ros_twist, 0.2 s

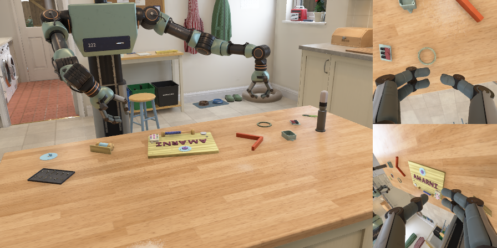R 602 -27 222, -21 61 -77, -12 -80 -59, 25, tips 0 -22 146, 12 21 147, -12 21 147. L 408 706 149, 0 0 -100, -27 -96 0, 17, tips 0 18 129, 12 -16 131, -12 -16 131. Base. Camera 1840 -184 617, -89 30 -34, 33 94 -4

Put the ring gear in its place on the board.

right_twist: {linear: {x: 0.001, y: 0.001, z: -0.144}, angular: {x: 0.00, y: 0.00, z: 0.00}}
right_gripper: {position: 0.025}
right_thumb: {thumb_x: 0.000, thumb_y: 0.000, thumb_z: 0.000}
right_index: {index_x: 0.000, index_y: 0.000, index_z: 0.000}
right_middle: {middle_x: 0.000, middle_y: 0.000, middle_z: 0.000}
left_twist: {linear: {x: 0.002, y: 0.000, z: -0.141}, angular: {x: 0.00, y: 0.00, z: 0.00}}
left_gripper: {position: 0.017}
left_thumb: {thumb_x: 0.000, thumb_y: 0.000, thumb_z: 0.000}
left_index: {index_x: 0.000, index_y: 0.000, index_z: 0.000}
left_middle: {middle_x: 0.000, middle_y: 0.000, middle_z: 0.000}
cmd_vel: {linear: {x: 0.000, y: 0.000}, angular: {z: 0.00}}
